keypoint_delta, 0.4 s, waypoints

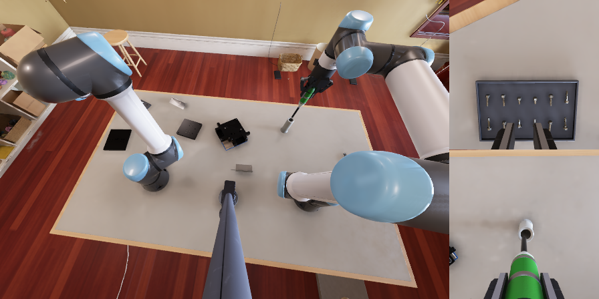R 389 523 530, 0 100 0, 99 1 -13, 31. L -615 747 704, 0 100 0, 51 0 86, 21. Camera 842, 0 91 42, 100 0 0

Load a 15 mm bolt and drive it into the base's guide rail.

R438476489531500495469499503 L500532463482501472495496492
